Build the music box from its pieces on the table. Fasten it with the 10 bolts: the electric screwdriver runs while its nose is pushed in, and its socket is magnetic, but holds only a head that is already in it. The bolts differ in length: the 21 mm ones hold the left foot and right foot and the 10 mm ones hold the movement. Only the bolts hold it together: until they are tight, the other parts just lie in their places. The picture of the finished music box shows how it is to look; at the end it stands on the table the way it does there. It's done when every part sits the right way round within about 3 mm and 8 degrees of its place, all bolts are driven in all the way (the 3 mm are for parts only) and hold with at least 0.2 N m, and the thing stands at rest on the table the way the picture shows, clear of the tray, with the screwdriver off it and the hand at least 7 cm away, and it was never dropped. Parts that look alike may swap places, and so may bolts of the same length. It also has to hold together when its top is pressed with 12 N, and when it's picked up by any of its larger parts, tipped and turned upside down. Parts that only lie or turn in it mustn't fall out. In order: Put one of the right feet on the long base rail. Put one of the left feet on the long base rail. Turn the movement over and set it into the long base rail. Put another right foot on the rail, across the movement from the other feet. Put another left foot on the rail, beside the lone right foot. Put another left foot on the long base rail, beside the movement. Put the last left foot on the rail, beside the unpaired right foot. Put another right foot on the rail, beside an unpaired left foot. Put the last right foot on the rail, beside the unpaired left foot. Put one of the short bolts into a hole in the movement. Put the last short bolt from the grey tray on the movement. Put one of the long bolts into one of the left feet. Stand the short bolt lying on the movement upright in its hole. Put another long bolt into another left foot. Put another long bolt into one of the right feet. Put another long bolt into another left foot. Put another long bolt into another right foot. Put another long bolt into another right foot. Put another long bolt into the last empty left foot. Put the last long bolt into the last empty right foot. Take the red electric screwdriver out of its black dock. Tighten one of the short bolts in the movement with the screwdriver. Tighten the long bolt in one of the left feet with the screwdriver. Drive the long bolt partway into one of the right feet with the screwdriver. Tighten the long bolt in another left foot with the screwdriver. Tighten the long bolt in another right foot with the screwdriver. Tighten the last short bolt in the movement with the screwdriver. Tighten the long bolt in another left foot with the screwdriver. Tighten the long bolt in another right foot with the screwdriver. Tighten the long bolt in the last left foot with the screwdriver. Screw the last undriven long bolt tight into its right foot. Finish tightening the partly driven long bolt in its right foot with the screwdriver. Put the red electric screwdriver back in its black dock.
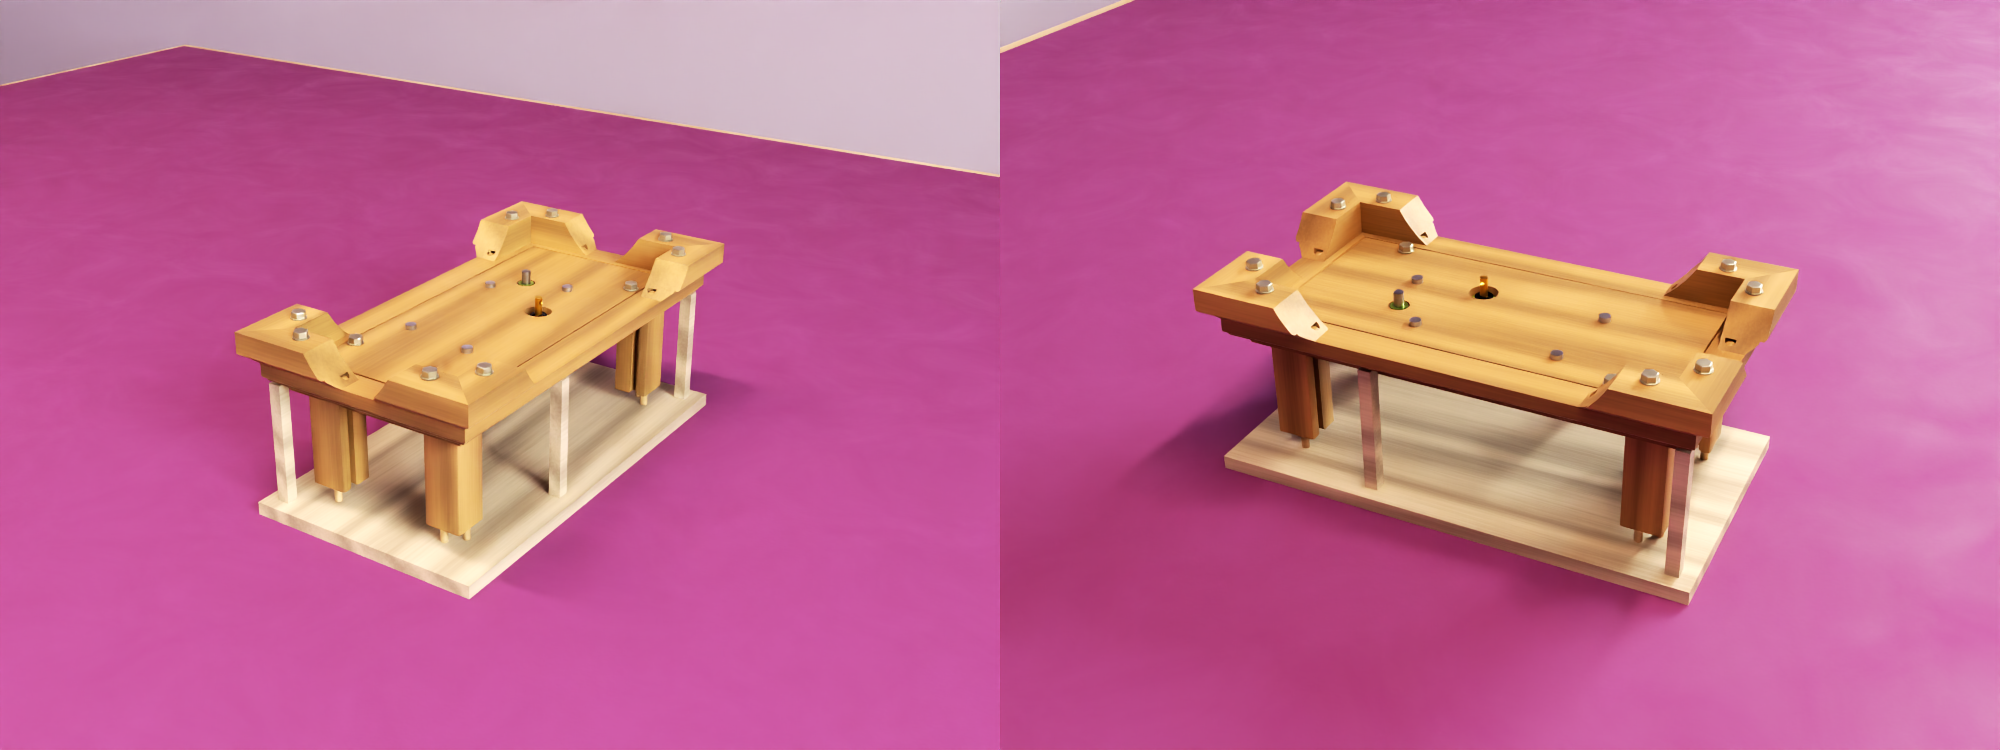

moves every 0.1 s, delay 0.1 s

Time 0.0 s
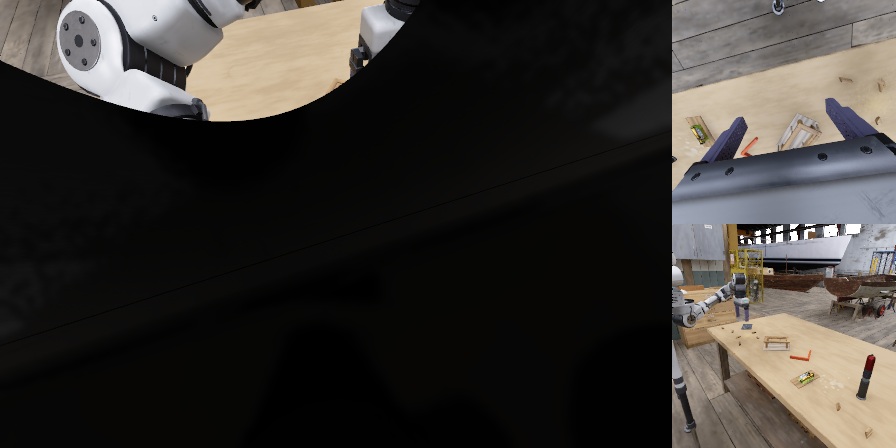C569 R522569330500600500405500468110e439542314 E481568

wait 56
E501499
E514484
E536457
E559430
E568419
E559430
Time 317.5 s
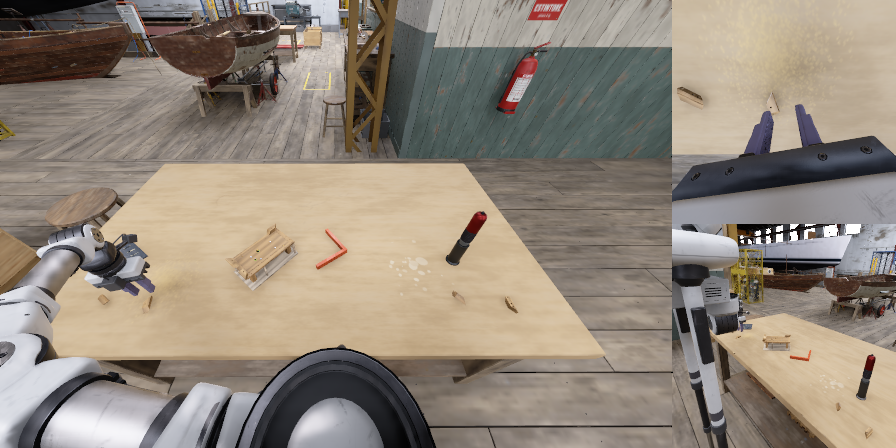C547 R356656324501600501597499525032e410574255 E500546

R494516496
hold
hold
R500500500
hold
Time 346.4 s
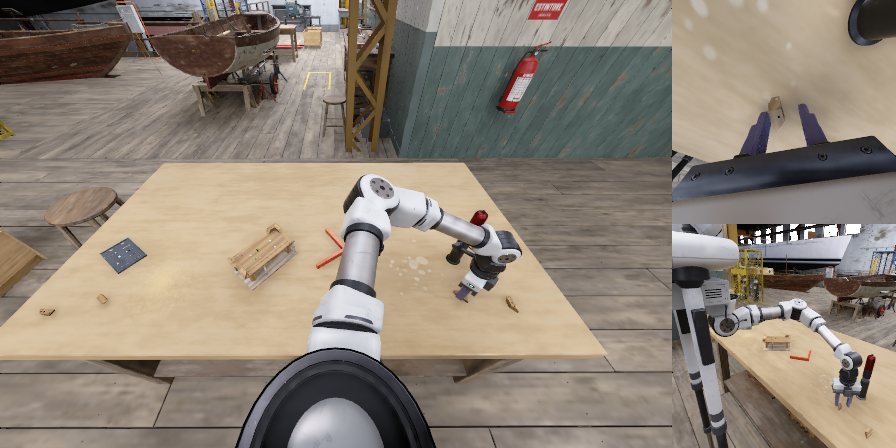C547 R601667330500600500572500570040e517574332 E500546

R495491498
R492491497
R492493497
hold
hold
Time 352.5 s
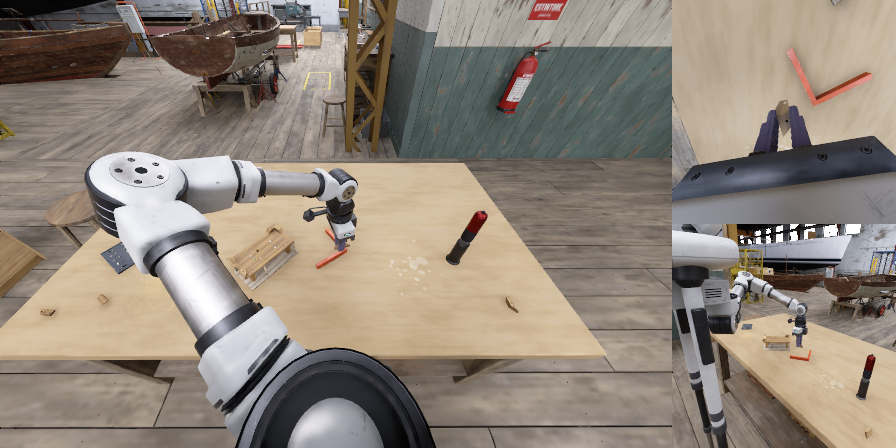C547 R497639356500600500462501592016e435545298 E500546

R450501514500483500500
R449504513500483500500
R450506513500482500500
R452508514500482501500
R457510514500484501500e492512495
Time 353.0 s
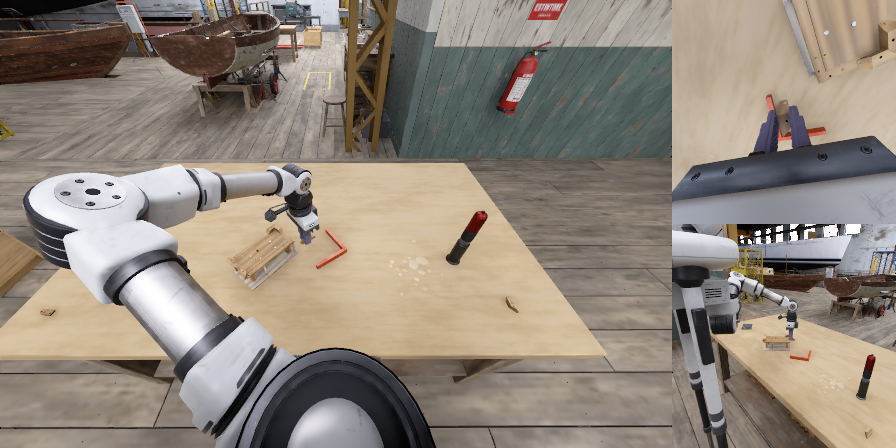C547 R473640363501600500437501577016e430547291 E500546

R469514510501489500500
R481515505501494500500
R492509502
R498503501500499501500
hold
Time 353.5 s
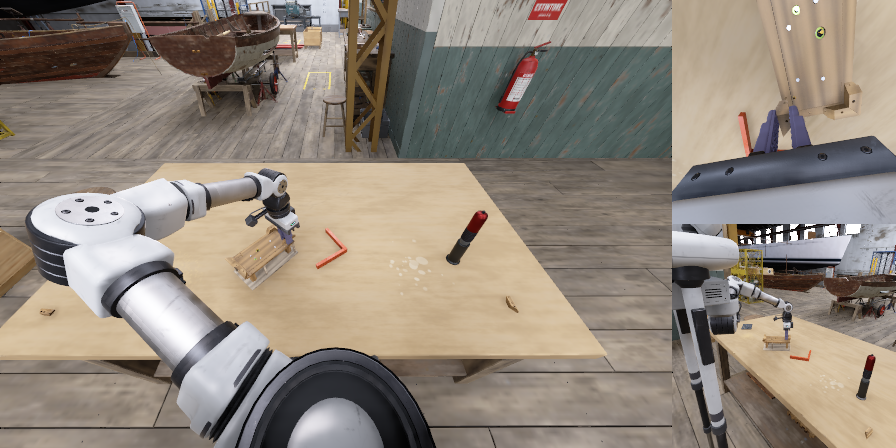C547 R458646367501600500424501565016e427552290 E500546

hold
hold
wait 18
R500502501
R500506502
R501509501
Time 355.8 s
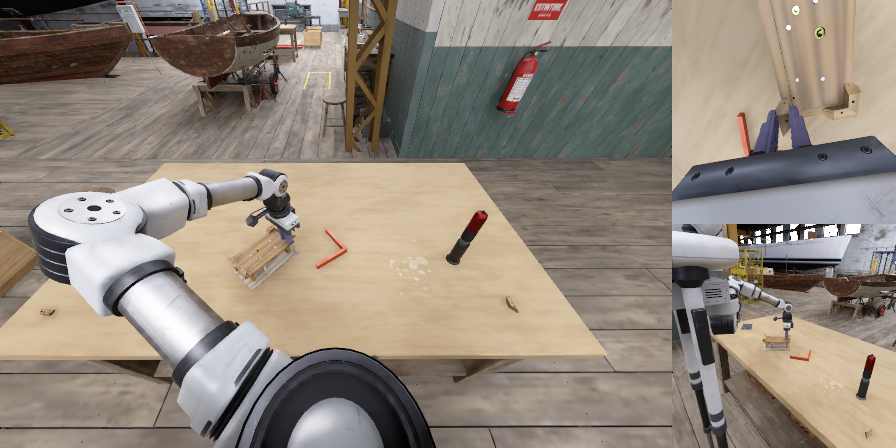C546 R458647367500600500424500564016e427553291 E500546

R501508500
R500506500
R500505500
R500504500
R500503500
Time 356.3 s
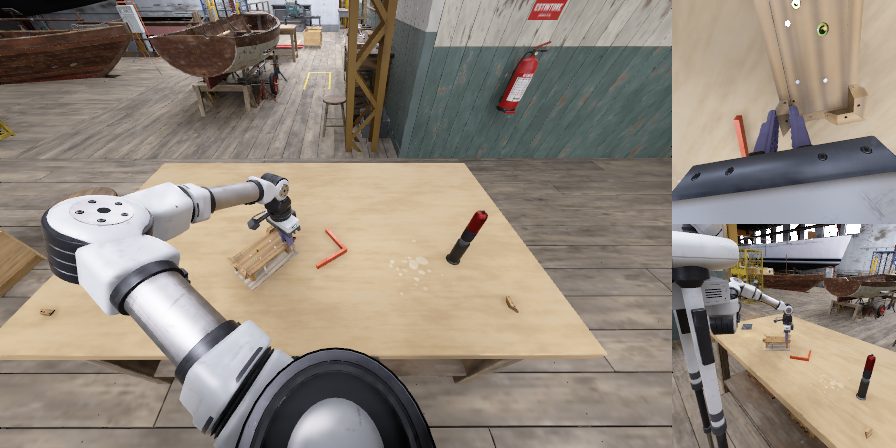C547 R458650367500600500424500564016e427554291 E500546

R500502500
hold
R500501500
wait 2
Re504492502
R500500500500500500515
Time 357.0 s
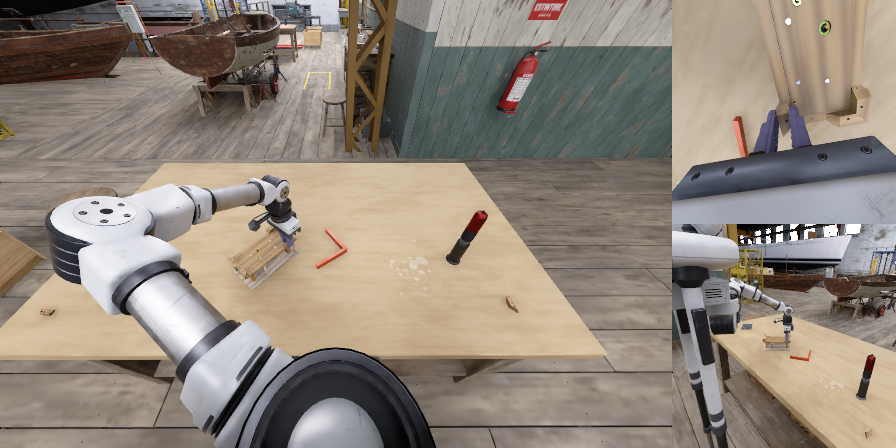C547 R459651367500600500424500564016e427555291 E500546

R500500500500500500509
R499499500
R499494500
R500488500
R500484500
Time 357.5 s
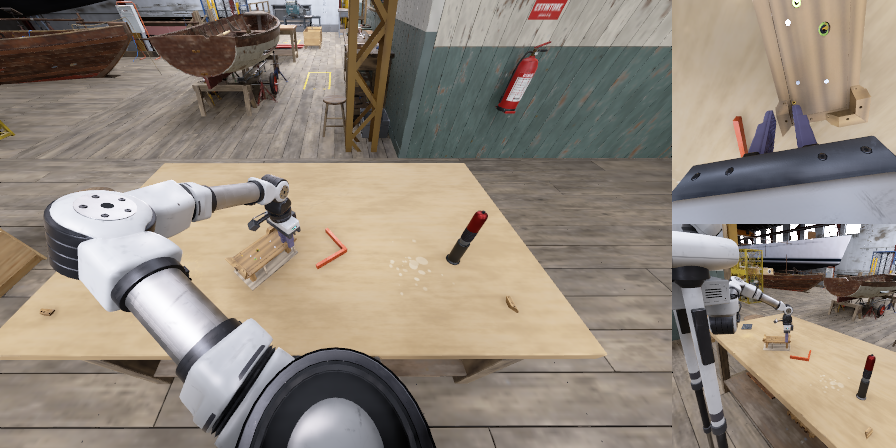C547 R458650367501600500424500564025e428552292 E500546

R500484500
R500490500
hold
hold
hold
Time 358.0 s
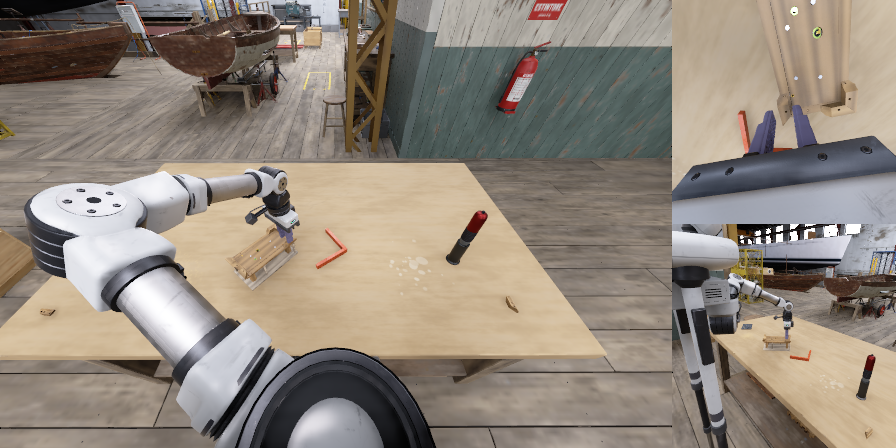C547 R458644367500600500424500564025e428549290 E500546

Re503495502
hold
hold
hold
hold
hold
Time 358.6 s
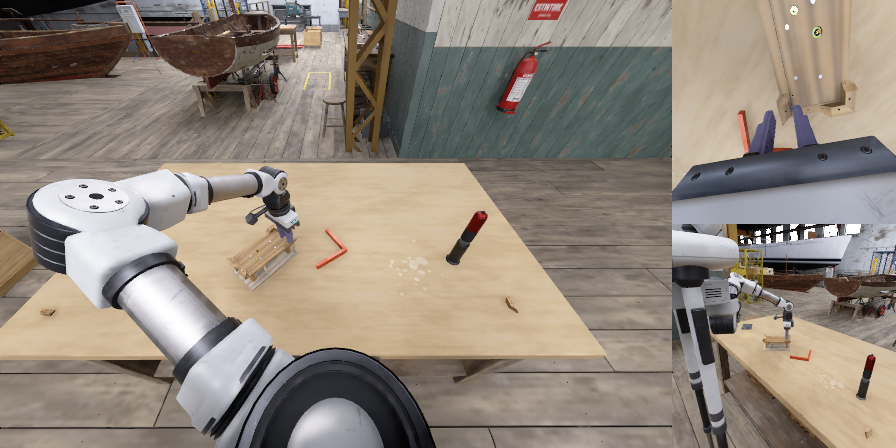C547 R458645367500600500424500564025e429548291 E500546

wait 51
R504496499500501500500
R512489497500504500500
R522486495500509500514
R531488493500514500500
R538491491500518500525e503501504
R543492489500519500500e501508506
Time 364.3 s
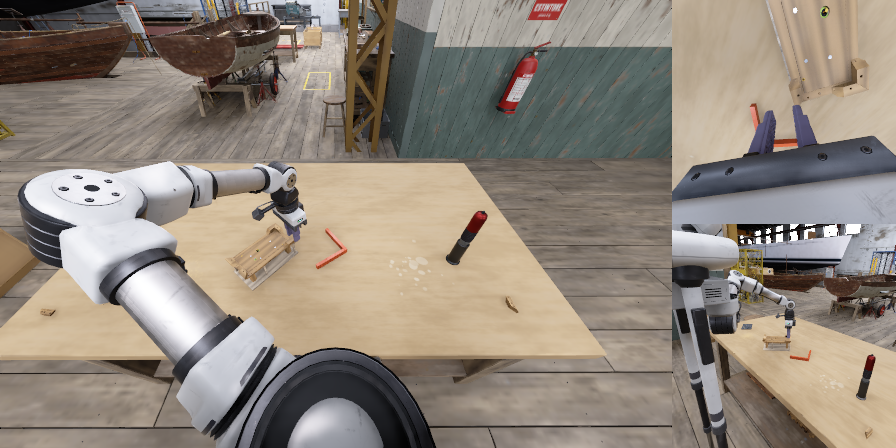C546 R467640365500600500432500573025e431544291 E500546

R545494487500519499532
R546496487500519499500
R547498487500519500512e512501516
R549498487500519500500e509513518
R550498487500519500503
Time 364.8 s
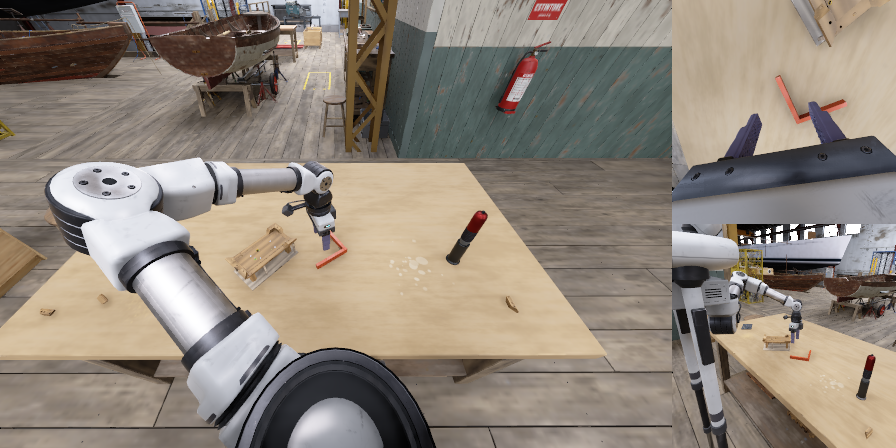C546 R491637359501600500462500593069e434546296 E500546

R550499487500519500500e517508522
R551499486500519500500
R550501486499519500500
R551502487499519500500
R553503488500519499500
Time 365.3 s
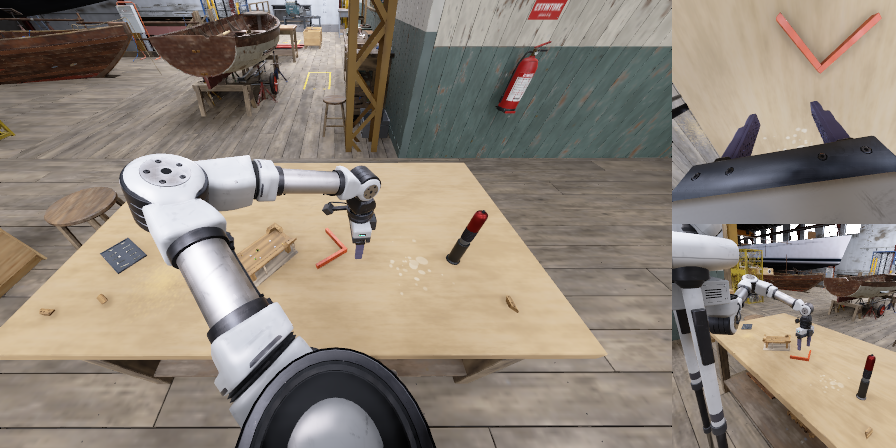C547 R518636351500600500497500600072e444549308 E500546

R554503488500518499500
R554502487500518500500
R554501486500519500500
R553501486500519500500
R553502487500519499500
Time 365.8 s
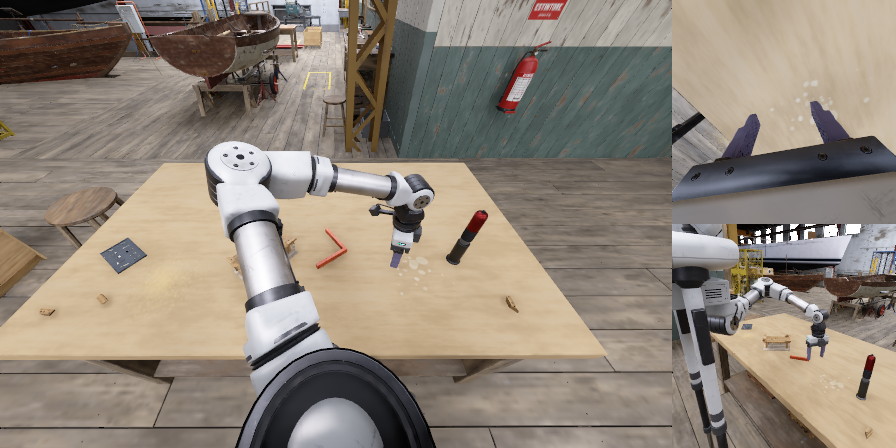C547 R547637344500600499532501595072e464552322 E500546

R552504487500519499500
R552505488501519500500
R553506487501519500500
R553507487500519499500
R552507487500519499500
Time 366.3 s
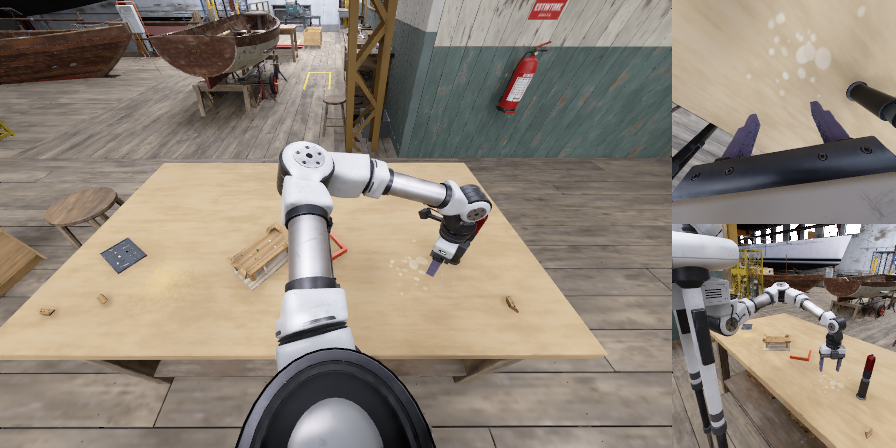C547 R575639337500600500563500578072e489557330 E500546

R550507486500519500500
R549509485500519500500
R548511486500519499500
R547510488501519499500
R546510489501518500500
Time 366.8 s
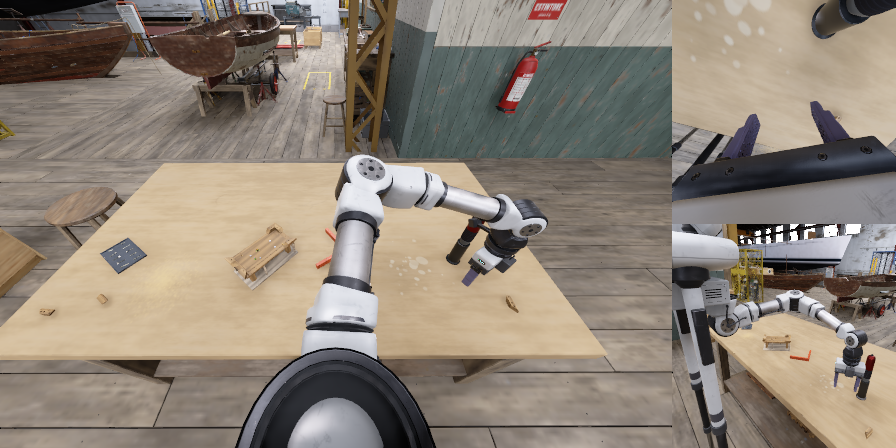C547 R602644330500600499586501550072e515564331 E500546

R546511488500518500500
R546514488500519499500
R546515488500519499500
R545516489501519499500
R543518491501518499500
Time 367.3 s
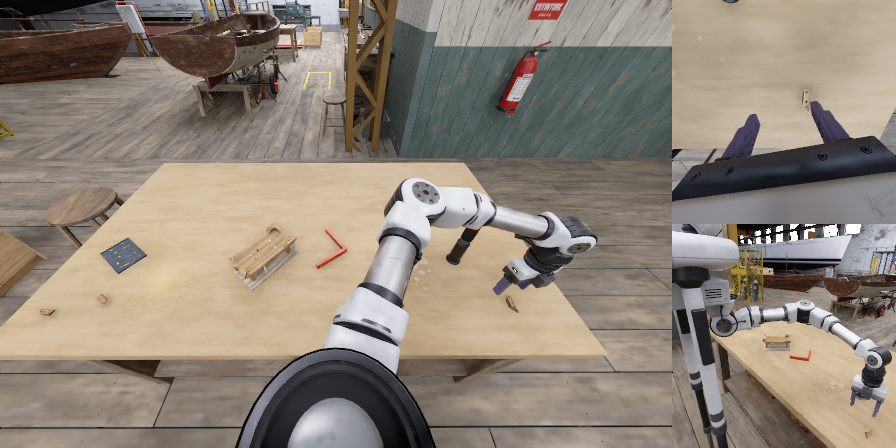C547 R630652323500600499599501514072e544575322 E500546

R535520494500515500500
R523521496500509500500
R511517498
R504508500
hold
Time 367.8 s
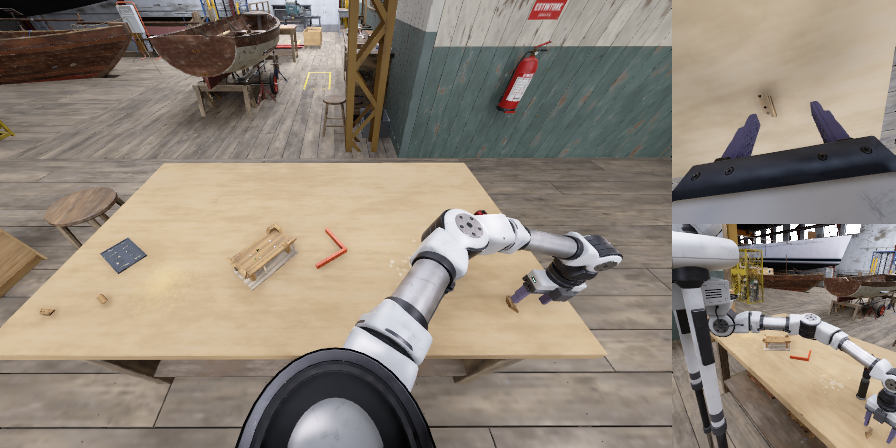C547 R643661320499600499600501496072e555582314 E500546

hold
hold
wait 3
R500500500500501500500
hold
hold
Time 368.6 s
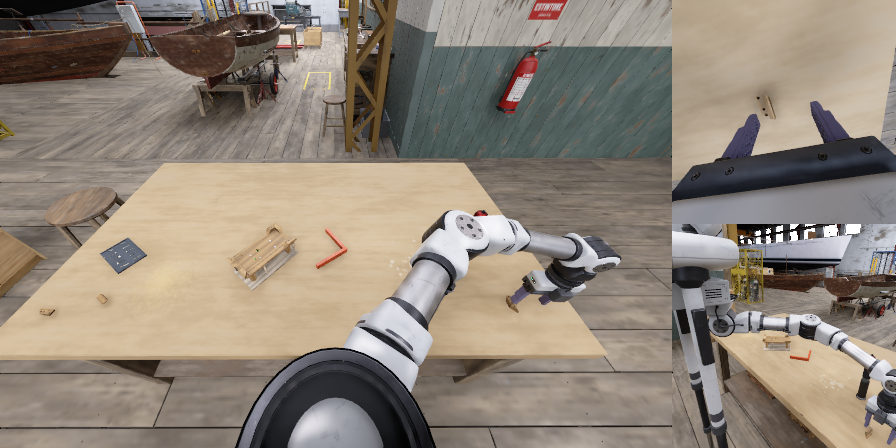C547 R643661320500600500600500495072e556582314 E500546

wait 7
R498505501500499500500
R497512503500498499500
R497515504
R498515502
R501510500
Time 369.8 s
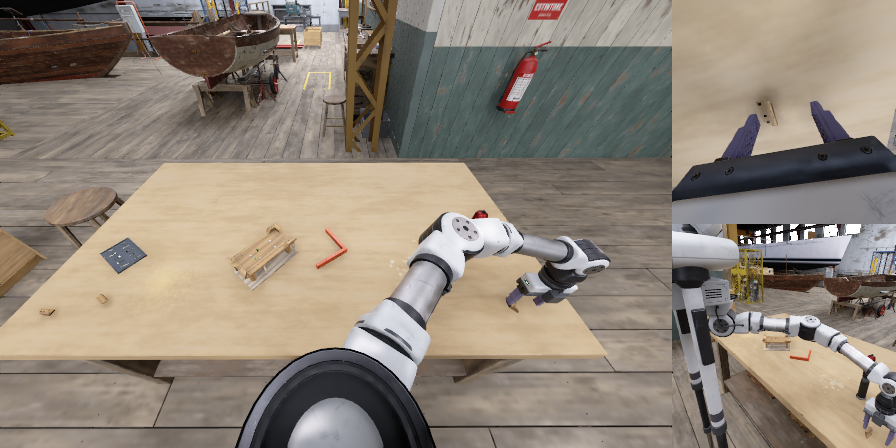C547 R642666321501600500600499497072e555584314 E500546

R503503500
R504497501
R504495500
R505495499
R506496500
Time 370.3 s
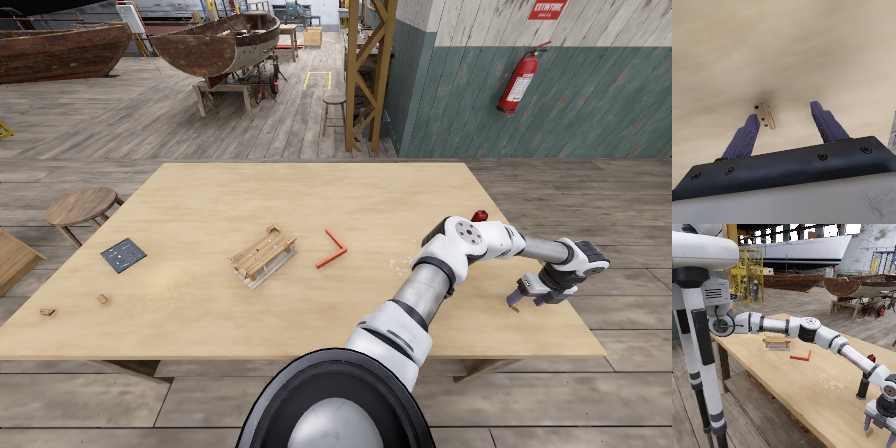C547 R644666321501600499600499497072e556585313 E500546

R506497500
R506498500
R507499500
R507499500
R501497501
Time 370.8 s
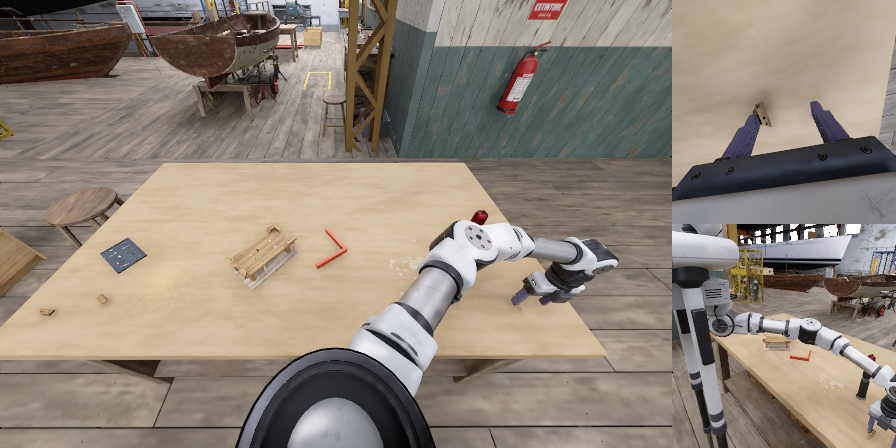C547 R647665321501600499600499497072e559585311 E500546

R494495502500500500468
R490495504
R489497504
R492498502
hold
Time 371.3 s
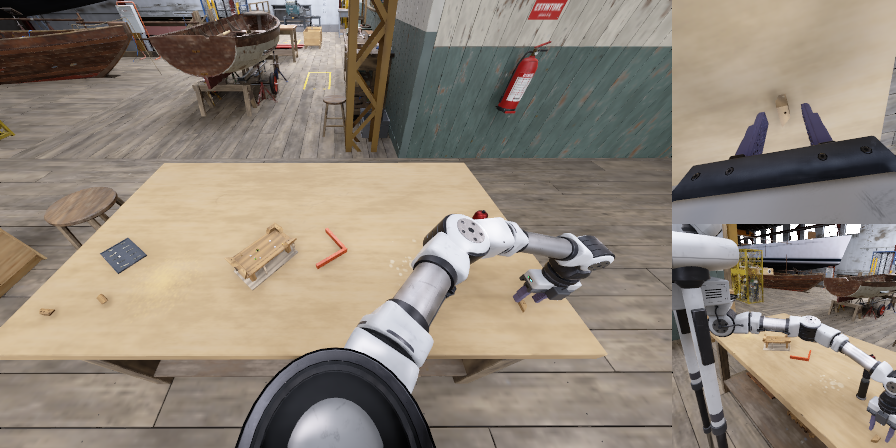C547 R644663323501600500600499497041e556583313 E500546

hold
R500501500
hold
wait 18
R500501500500500500492
R501507500
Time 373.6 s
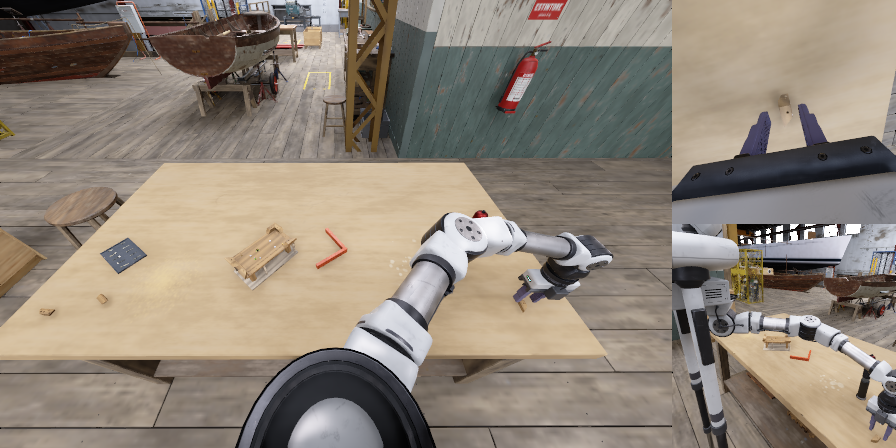C547 R643663323501600499600499497040e556583314 E500546

R501513500
R501514500
R501511500501500500474
hold
R500502500500500500500
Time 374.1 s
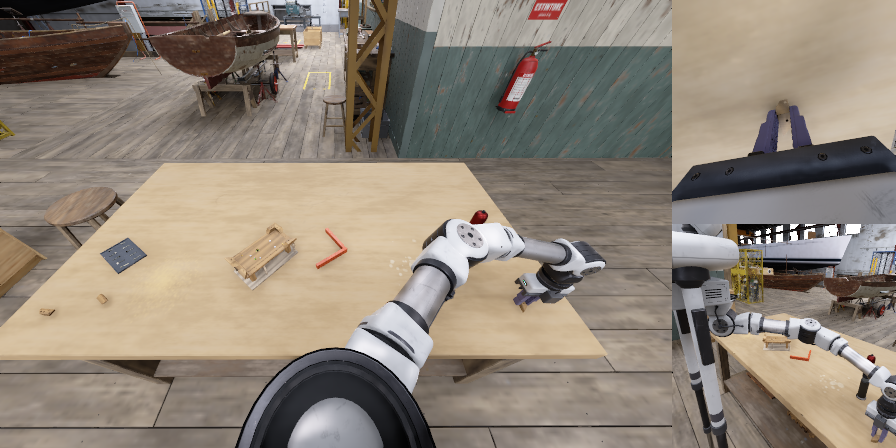C546 R644668323500600500600500497016e557586313 E500546

hold
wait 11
R498498501
R493490502
R484480504500501500500
R471474505500503500500
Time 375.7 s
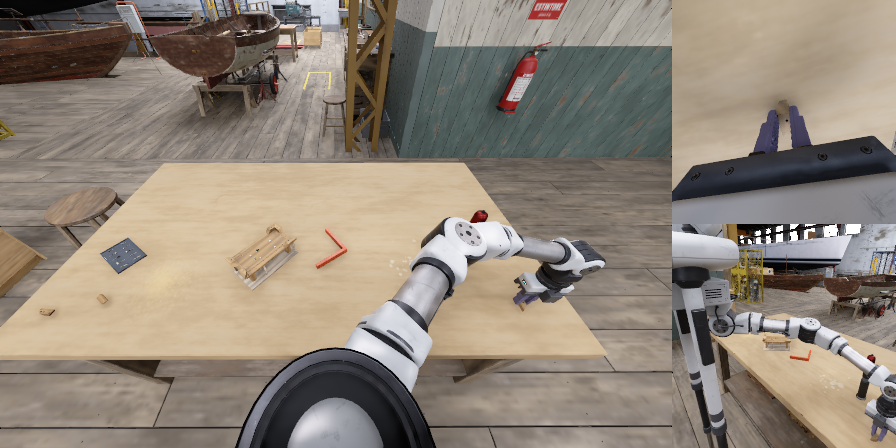C547 R642667323500600500600500497016e555585314 E500546

R459473506499504500500
R453476506499504500500
R451480506499504501500
R450486506500505501500e451488518
R450489506500505501500
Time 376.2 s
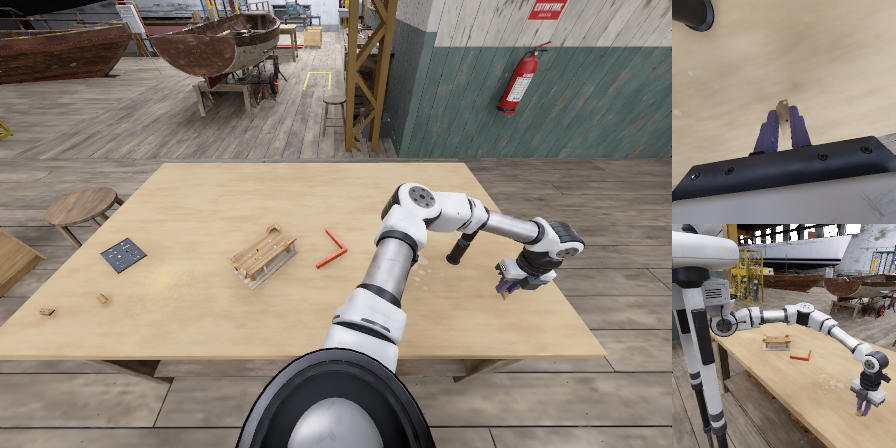C547 R619653326501600500599499489016e528573329 E500546

R449490505499504501500
R449488506499504500500
R448489508499505500500
R447490509500505501500
R447493509500504501500
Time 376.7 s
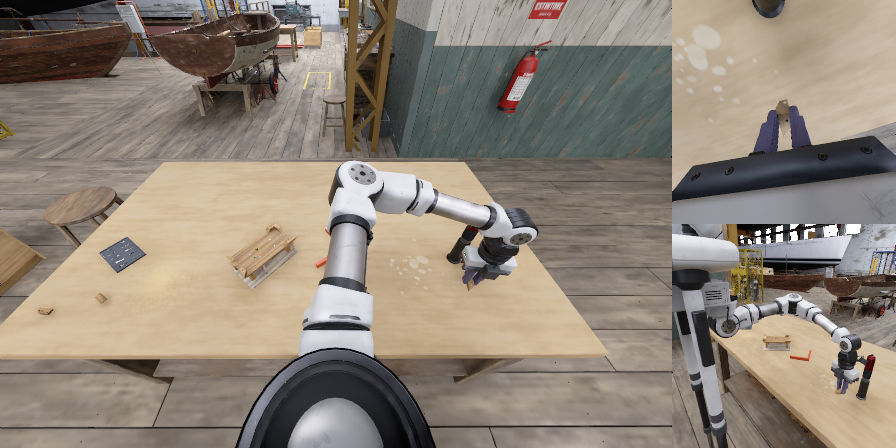C546 R594647330501600500598499482016e506566332 E500546

R448495508500504500500
R449494508499504500500
R449492509499504501500
R448491510500504501500
R447492510500504500500
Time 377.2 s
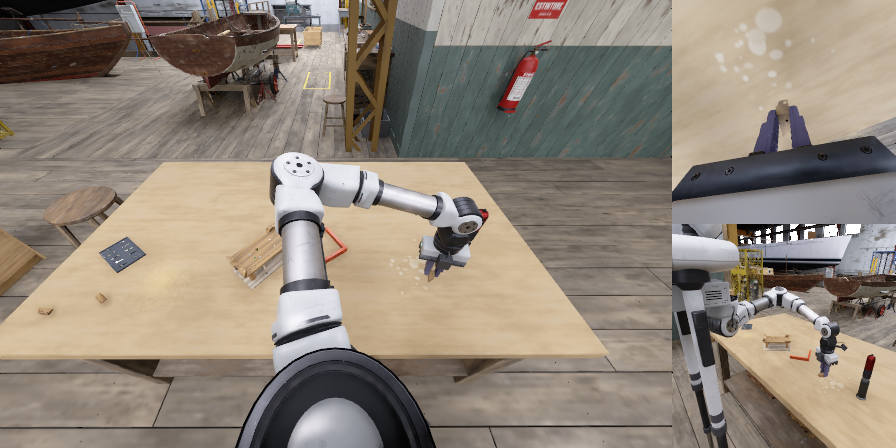C547 R567643334501600500597499474016e479561329 E500546

R447493510500504500500
R447495509500504501500
R448497508500504501500
R449498507500504500500
R449497507500504500500
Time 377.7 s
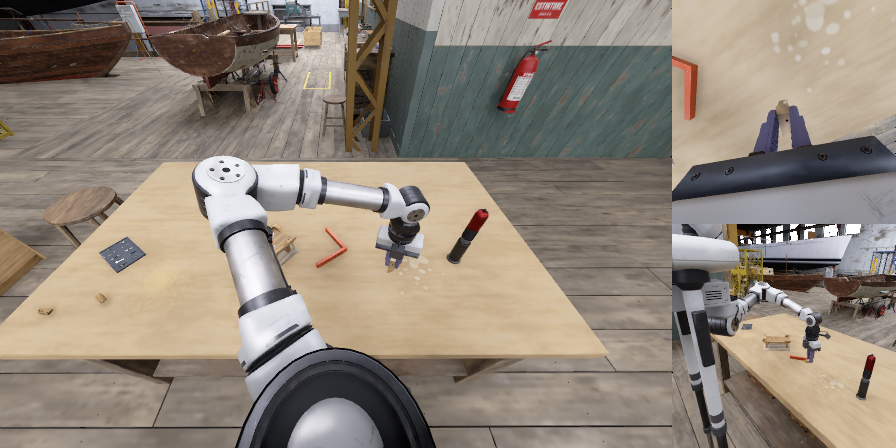C547 R538640339501600500594499467016e453557318 E500546

R449496507500504501500
R450496507500504501500
R449497507500504500500
R448498507499504500500
R447499508499504500500
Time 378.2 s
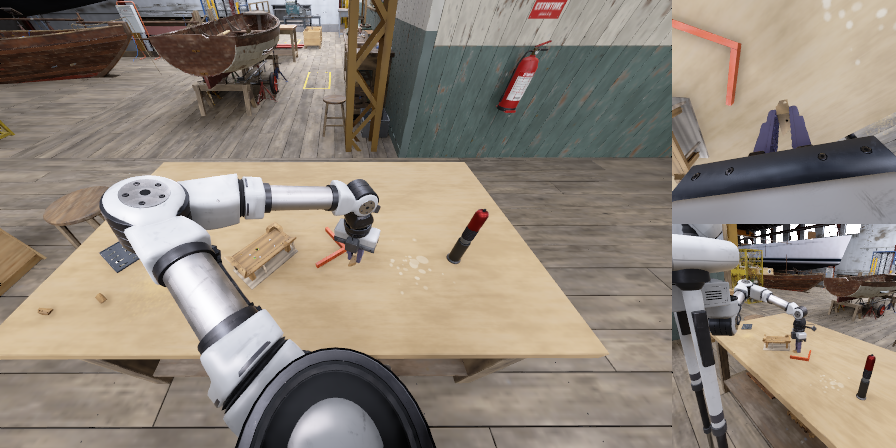C547 R511638343501600501591499460016e434555301 E500546

R446500509500504501500
R446500509500505501500
R448501507500505500500
R449502507500504500500
R447501508500504501500
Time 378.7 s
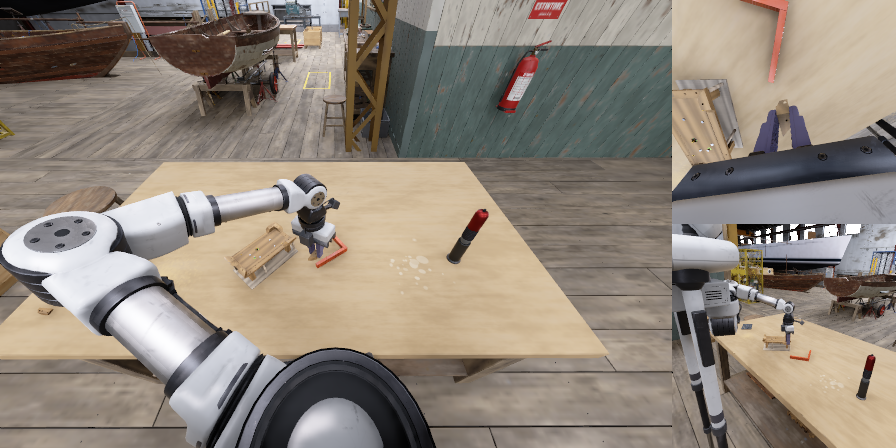C547 R482638347501600500588499452016e422556283 E500546

R445500508500504501500
R446500507501504500500
R447501506501504500500
R447501505500504500500
R446502505500505501500
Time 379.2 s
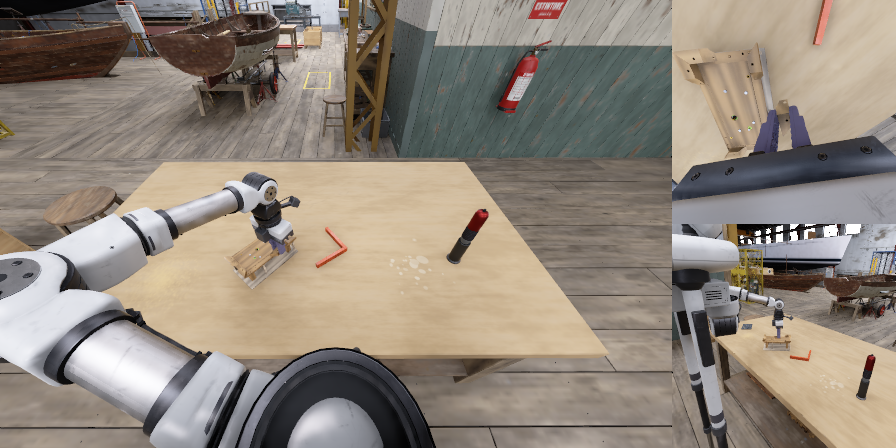C547 R453638351501600501584500445016e416558271 E500546

R447503506500505501500
R448505506500504500500
R450507506500505500500
R456510506500505501500
R468512505
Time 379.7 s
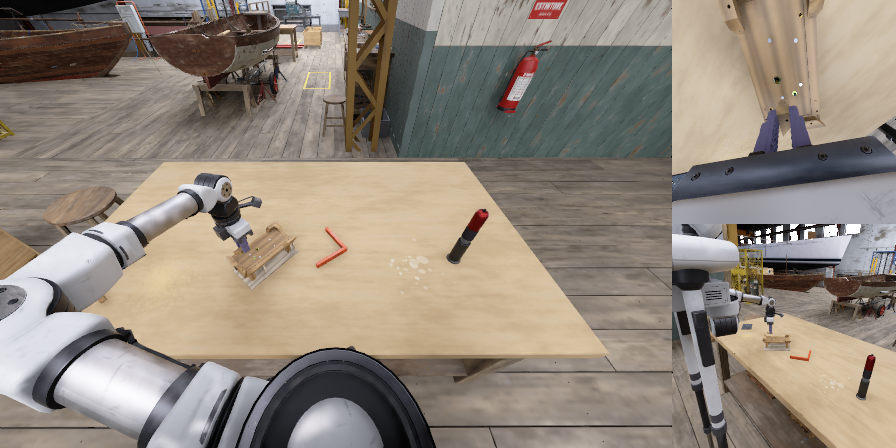C547 R423641354501600500578499437016e413564266 E500546

R481512503
R492507502
hold
hold
hold
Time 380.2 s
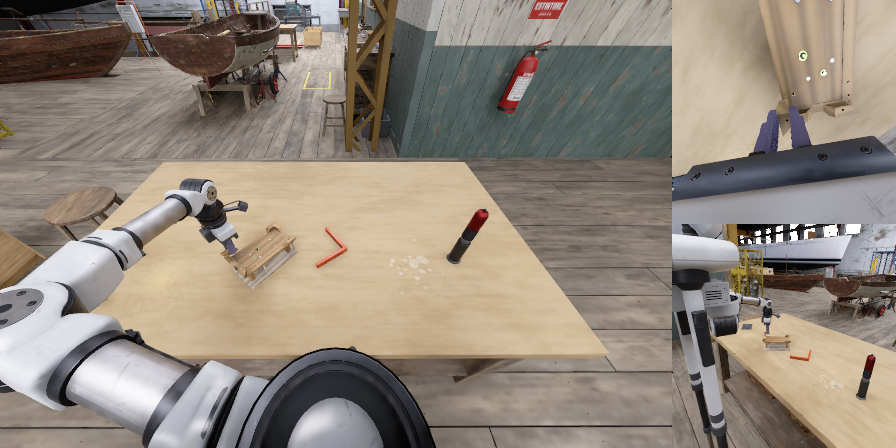C547 R415645356500600500577500436016e413567267 E500546

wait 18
R501500501
R502501503
R503505503
R502509501
R500509499
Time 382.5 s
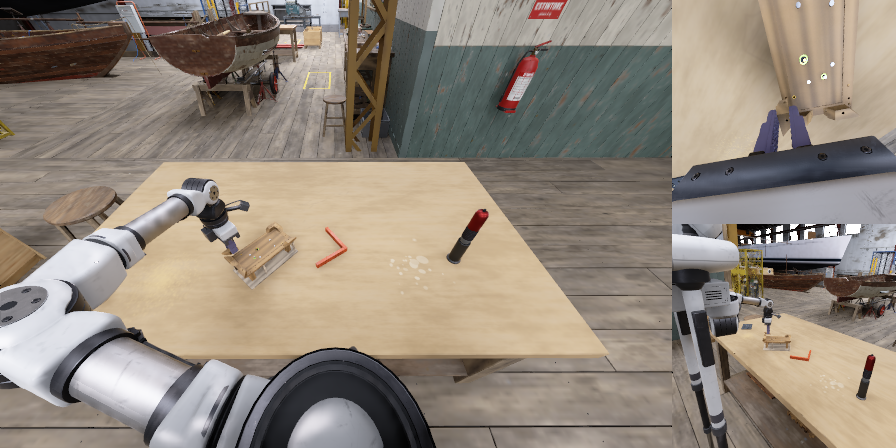C547 R416646357500600500577500436016e414567268 E500546

R500507498
R500505498
R500505499
hold
hold
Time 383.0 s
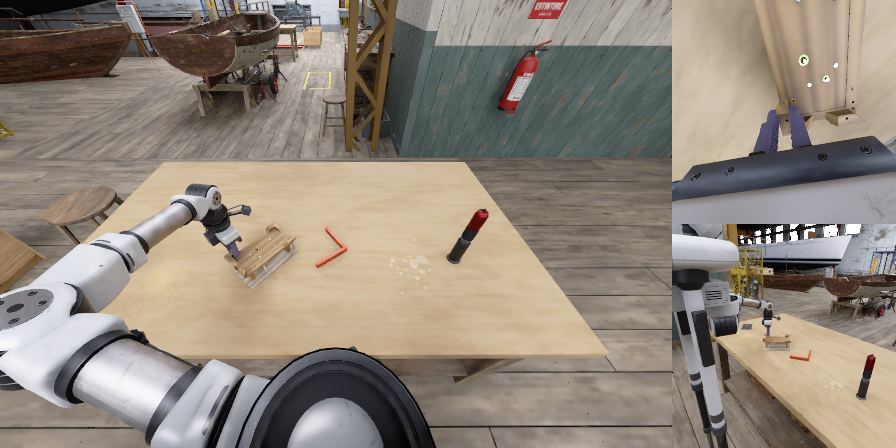C547 R416649356500600500577500436016e413569268 E500546

R500501500
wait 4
R500501500500501500515
R500501500500501500509
hold
hold
hold
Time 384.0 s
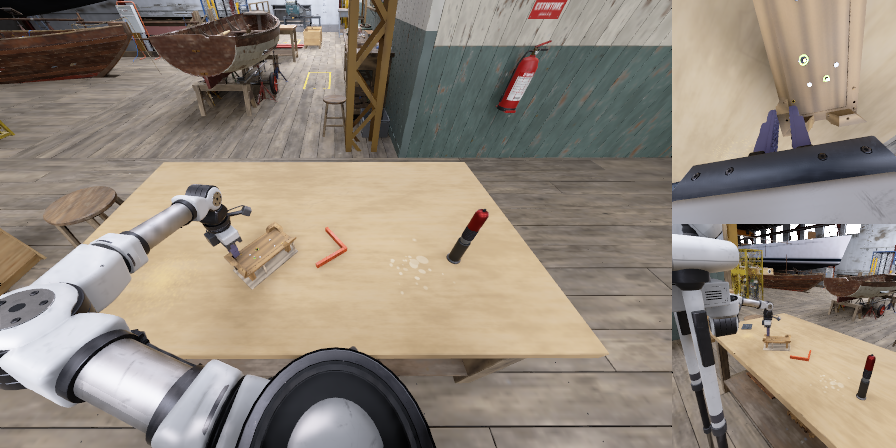C546 R416650356500600500577500436022e413569268 E500546

hold
R500497500
R500492500
R500487500
R500483500
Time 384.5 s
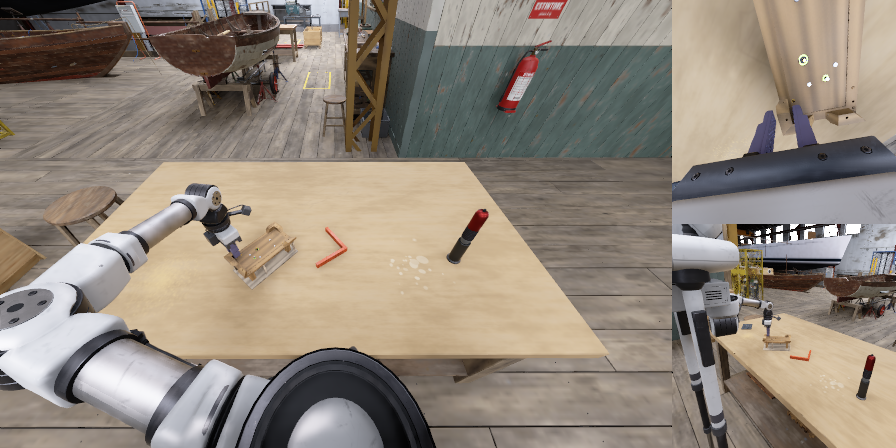C547 R416648356500600500577500436025e413568268 E500546

R500484501
hold
R500498500
hold
hold
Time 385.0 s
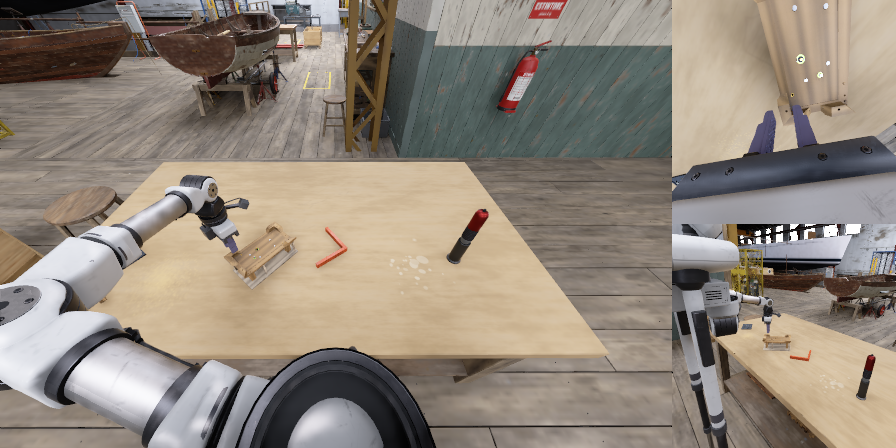C547 R416643356500600500577500436025e414565267 E500546

Re501495500
hold
hold
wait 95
B500503500
B500507500
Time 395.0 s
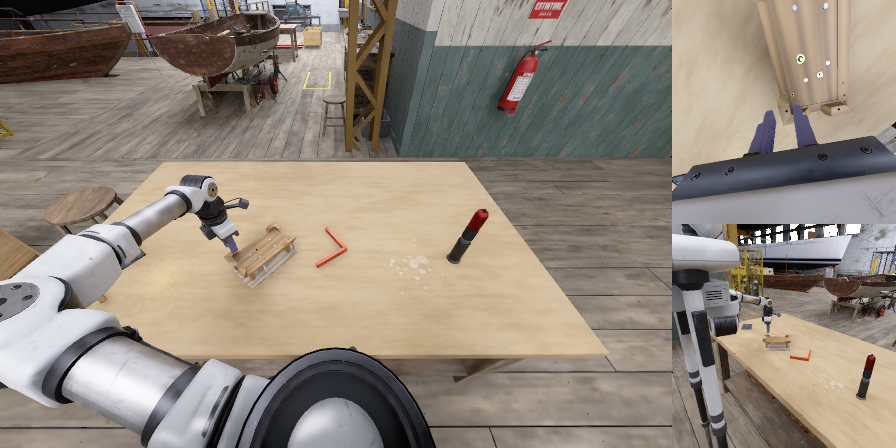C547 R416642356500600500577500436025e414564268 E500546

B500510500
B500514500
B500517500
B500521500
B500524500
